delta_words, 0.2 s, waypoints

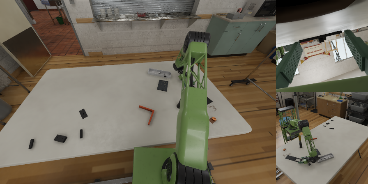R 526 731 748, 41 43 -80, 89 0 46, 83. Base. Head 2 48. Camera 747, 0 74 67, 100 0 0

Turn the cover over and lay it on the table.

R down 4 tipaway 0 B500500500
